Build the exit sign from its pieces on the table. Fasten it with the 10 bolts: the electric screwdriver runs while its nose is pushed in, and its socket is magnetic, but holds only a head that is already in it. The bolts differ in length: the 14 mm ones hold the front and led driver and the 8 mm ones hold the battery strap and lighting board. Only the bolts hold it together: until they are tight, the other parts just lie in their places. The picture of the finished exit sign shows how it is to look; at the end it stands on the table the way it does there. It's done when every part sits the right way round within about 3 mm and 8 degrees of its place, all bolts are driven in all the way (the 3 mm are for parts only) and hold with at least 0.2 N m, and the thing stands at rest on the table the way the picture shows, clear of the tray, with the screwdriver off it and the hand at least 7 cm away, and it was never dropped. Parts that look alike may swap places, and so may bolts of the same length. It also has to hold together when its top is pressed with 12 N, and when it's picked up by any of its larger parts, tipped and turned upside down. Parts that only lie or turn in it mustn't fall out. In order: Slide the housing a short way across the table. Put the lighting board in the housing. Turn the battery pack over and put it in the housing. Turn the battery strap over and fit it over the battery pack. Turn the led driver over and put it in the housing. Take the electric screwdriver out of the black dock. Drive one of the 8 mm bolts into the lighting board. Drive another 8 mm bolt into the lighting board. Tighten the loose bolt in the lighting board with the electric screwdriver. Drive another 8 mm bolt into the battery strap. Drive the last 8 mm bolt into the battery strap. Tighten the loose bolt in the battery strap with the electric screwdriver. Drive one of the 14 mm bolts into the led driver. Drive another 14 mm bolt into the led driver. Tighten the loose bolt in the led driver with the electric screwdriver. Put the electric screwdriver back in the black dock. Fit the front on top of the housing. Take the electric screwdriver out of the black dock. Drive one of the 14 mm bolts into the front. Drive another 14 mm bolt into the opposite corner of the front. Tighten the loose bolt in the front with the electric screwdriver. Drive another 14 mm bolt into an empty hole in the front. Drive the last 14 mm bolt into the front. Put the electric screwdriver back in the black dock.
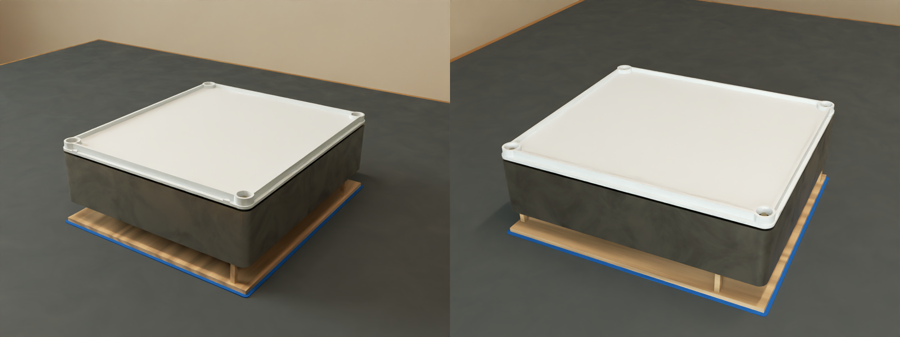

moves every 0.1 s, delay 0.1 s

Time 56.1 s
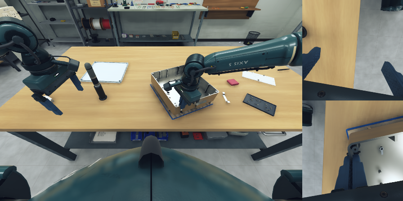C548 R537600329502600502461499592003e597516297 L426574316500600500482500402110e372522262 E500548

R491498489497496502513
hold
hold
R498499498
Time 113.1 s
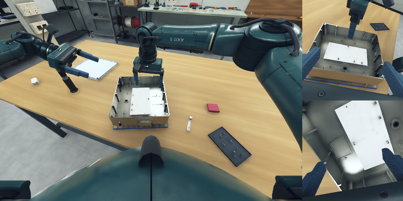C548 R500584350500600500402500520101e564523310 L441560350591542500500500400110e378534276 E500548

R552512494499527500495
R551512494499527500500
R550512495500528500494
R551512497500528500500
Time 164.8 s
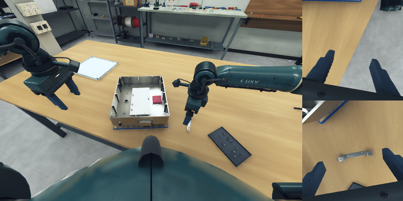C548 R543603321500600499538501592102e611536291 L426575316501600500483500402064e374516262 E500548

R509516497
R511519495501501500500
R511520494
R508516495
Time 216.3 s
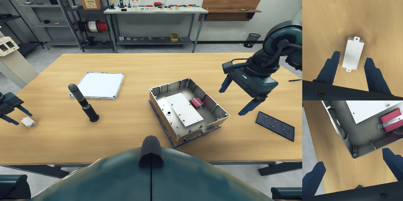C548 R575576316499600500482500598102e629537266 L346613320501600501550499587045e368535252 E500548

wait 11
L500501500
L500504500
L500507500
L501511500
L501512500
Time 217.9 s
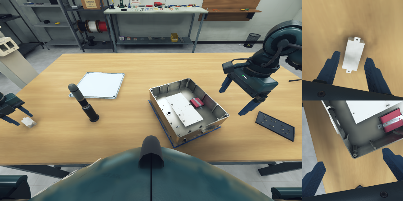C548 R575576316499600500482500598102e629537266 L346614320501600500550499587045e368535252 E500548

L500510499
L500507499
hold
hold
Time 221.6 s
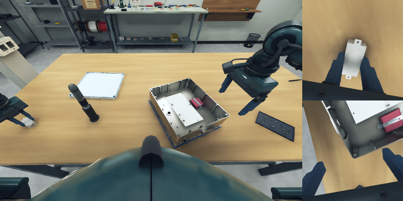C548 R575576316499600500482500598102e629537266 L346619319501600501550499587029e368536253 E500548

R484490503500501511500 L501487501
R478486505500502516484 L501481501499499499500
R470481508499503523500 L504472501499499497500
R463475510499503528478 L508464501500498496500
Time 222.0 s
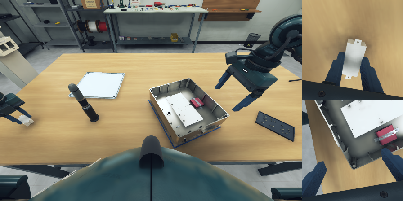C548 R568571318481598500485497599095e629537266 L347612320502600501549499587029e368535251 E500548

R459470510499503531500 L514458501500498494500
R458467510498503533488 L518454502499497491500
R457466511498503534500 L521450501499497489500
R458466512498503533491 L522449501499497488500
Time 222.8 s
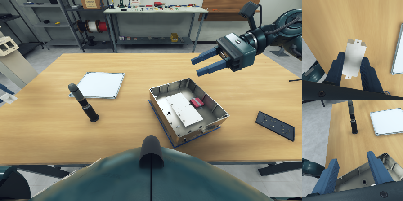C548 R533543327410543499497496600050e627543270 L362572321528596501539487591029e368530249 E500548

R467471510497501528500 L523447500498497488500
R474475508497501523500 L523446501499497488500
R482481505498501517500 L524447501498496488500
R488488504499501511500 L525450502498497488500e506479509
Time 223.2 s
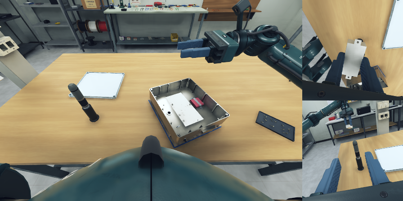C548 R520532330400507499499500600044e622551276 L372550321544590501532483593029e369525252 E500548

R494494502500500506500 L528455502498497488500e507476506
L531461503498497488500
R500500500 L536471503497497488500e503490501
L542480503497497488500
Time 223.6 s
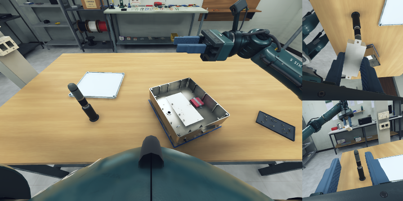C548 R518529331400499499499500600044e620554277 L384532322559581501525481595029e372517255 E500548

L549488503498497487500
L554493504498497487500
L556496504497497488500
L557497503497497488500
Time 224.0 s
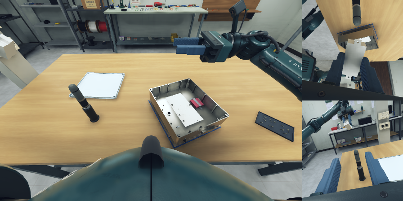C548 R518530331400499499499500600044e620554277 L405528324572569500517482597029e371518254 E500548

L557497502497497487500e499503498
L557496501497498487500
L557496503497498488500
L557498505497498488500
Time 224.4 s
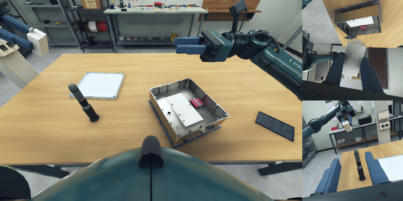C548 R518530331400500499499500600044e620554277 L429526324583556500511484598029e371519254 E500548

L557499506497497488500
L557499507497497488500e506495513
L558498506497498488500
L559497506497499487500
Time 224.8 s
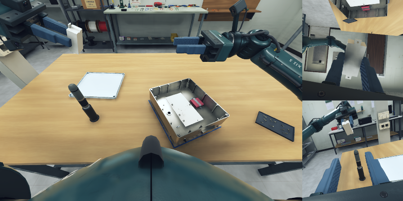C548 R518530331400500499499500600044e620554277 L453525327591541500506488599029e373518259 E500548

L557498506497498487500
L555499507497498488500
L555499507497498488500e515498528
L556501506497499488500
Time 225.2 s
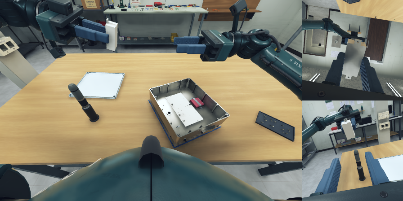C548 R518530331400500499499500600044e620554277 L477523329597525500502492600029e377516268 E500548

L552504505497499488500
L545508504497499489500
L535510503498499490500
L526511502498499491500
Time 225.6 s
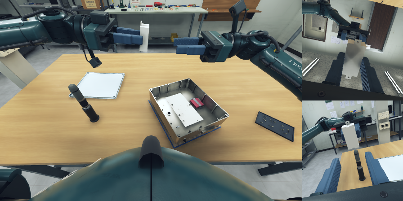C548 R518530331400500499499500600044e620554277 L497526331600509500501498600029e385519281 E500548

L516511502499499494500
L509510501499499496500
L503507500
L501503499500500499500
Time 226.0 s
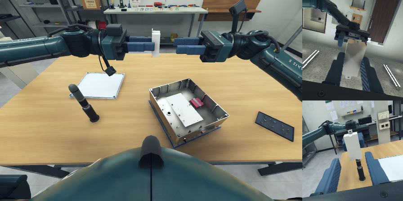C548 R518530331400500499499500600044e620554277 L503530332600501501499500600029e388526287 E500548

hold
L500500500
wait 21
R499500500
R495500500
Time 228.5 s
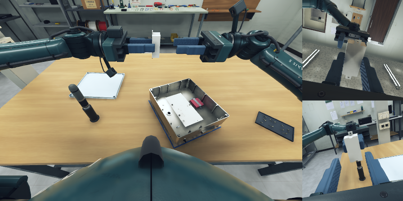C548 R518530331400499499499500600044e620554277 L503530332600500501499499600029e388527287 E500548

R490500500500501501500
R484500500
R480499501
R479499501500500501500
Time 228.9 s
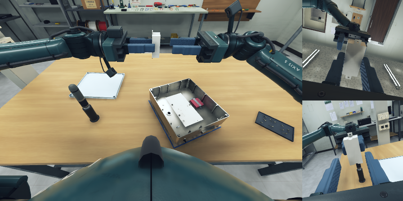C548 R514531331400499500500500600044e618555279 L503530332600500501499499600029e388527287 E500548

R481500501
R485500500
R490499500
R494500500
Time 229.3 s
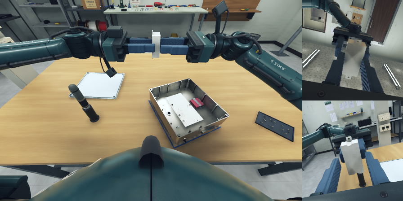C548 R506530332400498500500500600044e614555284 L503530332600500501499499600029e388527287 E500548

R496500501
hold
hold
R500500500500501500473
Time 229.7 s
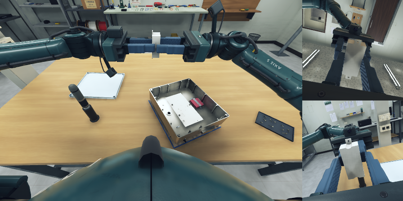C548 R505530332400498500500500600044e613555285 L503530332600500501499499600029e388527287 E500548

hold
hold
hold
hold
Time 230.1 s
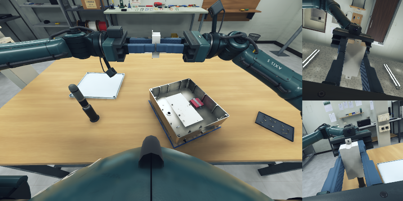C548 R504530332400498501501500600030e614555285 L503530332600500501499499600029e388527287 E500548

hold
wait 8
L500500500500500500515
hold
hold
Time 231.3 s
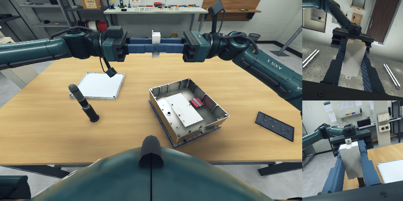C548 R505530332400498501501500600029e614555285 L503530332600500501499499600037e388527287 E500548

hold
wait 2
L497500500
L492500499
L485499500
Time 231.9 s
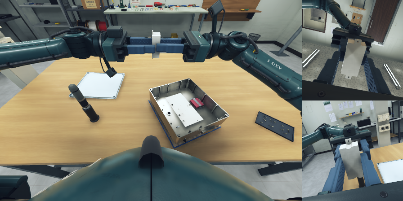C548 R505530332400498501501500600029e614555285 L503530332600500501499500600044e388527287 E500548

L477499501
L471499501
L469499500
L473499499
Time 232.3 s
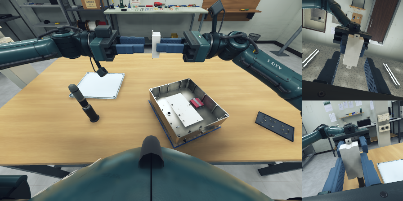C548 R505530332400498501501500600029e614555285 L494530332600500501499499600044e383527281 E500548

L482500499
L491500500
L496500500
hold
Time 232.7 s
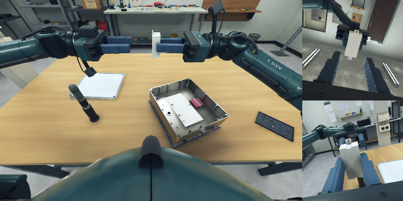C548 R505530332400498501501500600029e614555285 L486530332600500501499499600044e379528276 E500548

hold
hold
L501500500
hold
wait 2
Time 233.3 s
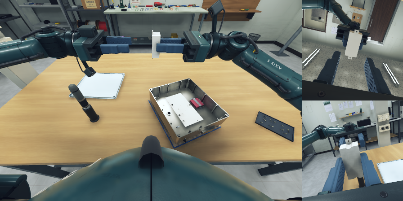C548 R505530332400498501501500600029e614555285 L486530331600500501499499600044e379528276 E500548

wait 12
R500501500501499499500 L499500500502500501500
R500505502504499497500 L497502498505500502500
R500509503508499494500 L495506496510501505500
R500514505513499489500 L491510494516502508500e496494492
R501520506518497485500 L487513492523503511500
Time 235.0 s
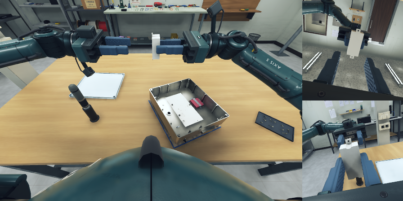C548 R505532332400502500500494600029e613554285 L485531331600504500500492600044e379528275 E500548

R502527508523495480500 L482516489530505514500
R503531510527493477500 L479518486535507516500
R504534510529490476500 L477520486537510517500
R505535510529488475500e490484512 L477521486537512518500
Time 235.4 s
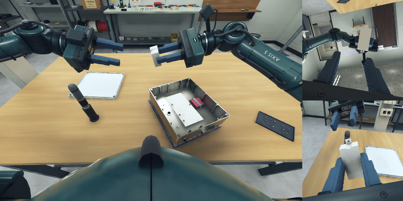C548 R505542336404529498488465593029e611549289 L478537326597523499512454588044e375525269 E500548

R505535511528485475500 L476521486536515518500
R505534510526482475500 L476521485535517518500
R505534511524480475500 L476522485534519518500
R506534512522478475500 L477521485533522518500
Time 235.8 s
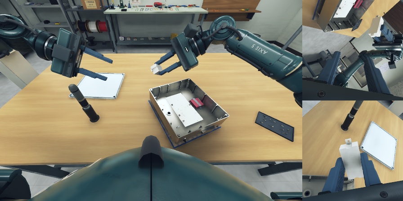C548 R507557340421561497453442566029e606544295 L468546320588548499542423548044e372526263 E500548

R507534511520476475500 L476520486531524518500
R507534511518474475500 L474520486529526518500
R506532510516473475500 L474519486527528518500
R506530510513472475500 L475519485526530518500
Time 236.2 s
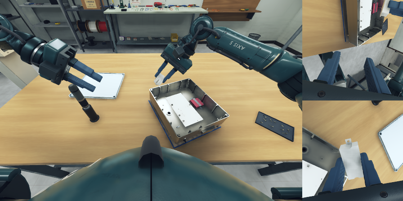C548 R510572345449586497416452526029e596540301 L457555314572569499569428493044e370527257 E500548

R506527511510472476500e468487514 L475519486524531518500
R505525510507473478500 L475519486521533518500
R505522509506476481500 L476519486519535518500
R505519508504481485500 L476518485517536518500
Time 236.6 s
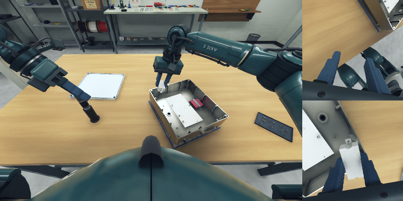C548 R512585349483598497403483483029e583537307 L447564308551586499568459440044e369529254 E500548

R504512506502487490500 L475516485514537518500
R502507504501493494500 L474515485511537518500
R501503502500497497500 L475515487509537518500
L477514488507534516500
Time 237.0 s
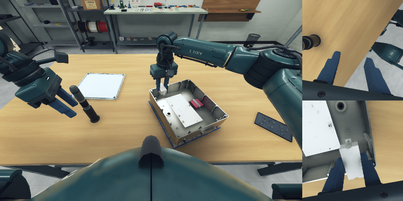C548 R514591351500600499407499462029e576537309 L436572302526597498532490406044e368530251 E500548

L481512490504529514500
L485510491503523511500
L490507493501516508500
L493504495500510505500
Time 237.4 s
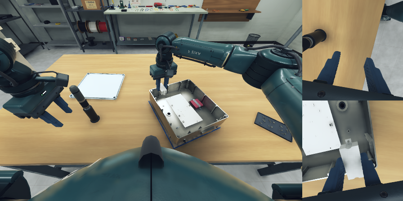C548 R514591352501600499408500462029e576537309 L428577297505600500491500400044e368531250 E500548

hold
hold
hold
hold
hold
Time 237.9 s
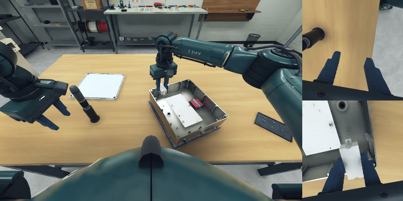C548 R514591352500600499408500462029e576537309 L426578296500600499482499402044e368532249 E500548

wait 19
R501502499
R502506499
R503512499
R503520499
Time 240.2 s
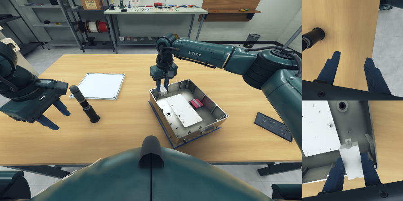C548 R514593351500600499408500462029e576537309 L426578296500600499482499402044e368531250 E500548

R503527499
R501531500
R500531500
R499527499
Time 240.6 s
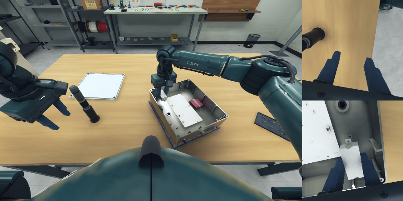C548 R515604351500600499408500462029e577542309 L426578296500600499482499402044e368531250 E500548

R500520499
R500513499
R499508500
hold
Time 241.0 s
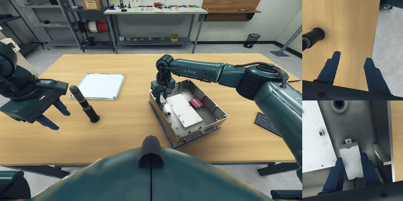C548 R515612351501600499408500462029e576547309 L426578296500600499482499402044e368532250 E500548

R500504500
hold
hold
R500504500501500500500
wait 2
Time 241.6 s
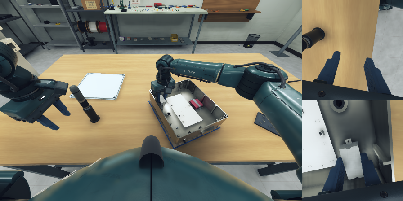C548 R515612351501600499408500462029e576547309 L426578296500600499482499402044e368532250 E500548

hold
hold
hold
hold
hold
R500503501
R500502501
R500501501
hold
hold
R500501500
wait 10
R500501500500500500515
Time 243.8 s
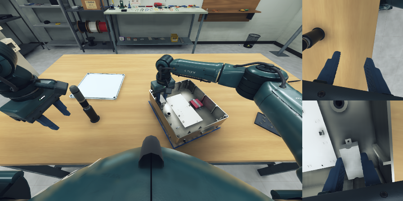C548 R515612351501600499408500462029e576547309 L426578296500600499482499402044e368531250 E500548

R500501500500500500507
R500499500
hold
hold
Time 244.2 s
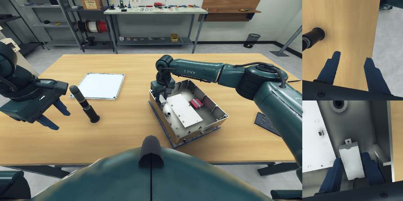C548 R515612351501600499408500461036e576547309 L426578296500600499482499402044e368531250 E500548

R500497500
R500493500
R500483501
R499472501
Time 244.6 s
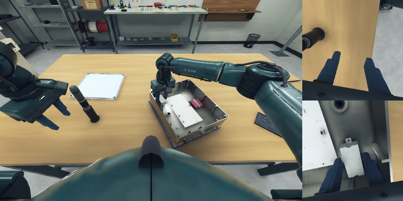C548 R515609351501600499408500462036e576546309 L426578296500600499482499402044e368531250 E500548

R499462500
R500455500
R501452500
R501455499
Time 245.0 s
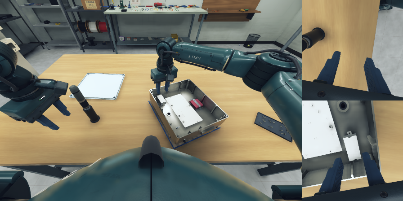C548 R515593351501600499408500462036e577539309 L426578296500600499482499402044e368531250 E500548

R500466499
R500479499
R499490500
hold
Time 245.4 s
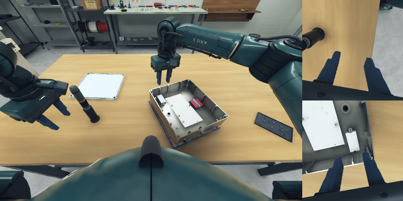C548 R515580351501600499408500462036e577532309 L426578296500600499482499402044e368531250 E500548

R500500500
hold
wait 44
R501500500500501500500 L500499500
R504500498500504500500 L501495502
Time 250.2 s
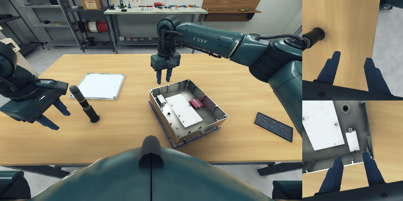C548 R515580351501600499408500462036e577531309 L426578296500600499482499402044e368531250 E500548

R509500495500508500500 L501489505500499500505
R517500491500515500500 L502480508500498500500
R525500487500521500500 L502472512500497500500
R534500481500528500500 L503466519500496500500
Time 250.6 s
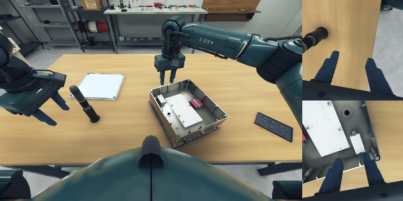C548 R520580348501600499403501477036e581531308 L427572299501600499484500401049e368530252 E500548

R540500478500533500500 L503464525500495500503
R543500476500536500500 L504470530500494500500
R544499475499537500500 L504479535500494500500
R545498476499537500500 L504490538500495500500e514487526
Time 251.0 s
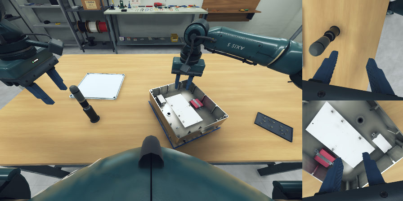C548 R537580339500600500403500525036e598532300 L428558310501600499492499400052e372524261 E500548

R545497477500538500500 L505500539501495500504
R544498477500538500500 L505507534501496500500
R543499476499537500500 L505510527501496500500
R542499476499536500500 L503512517
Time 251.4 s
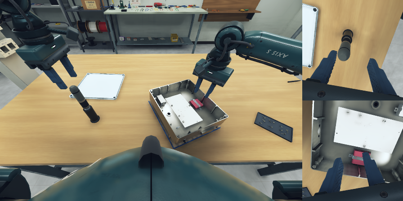C548 R555579329500600500430500572036e615533287 L430558325501600499498499400056e378521272 E500548

R541499476500534500500e527498461 L501510508
R535499479500529500500 L500506502500499500500
R527500484499524500500
R519500489499517500500
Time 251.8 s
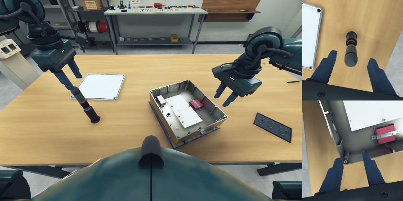C548 R571580320499600500469500595036e626534271 L431563328501600500501500400056e379522275 E500548

R512499493500510499500
R506499497500505499500 L500500500
hold
hold
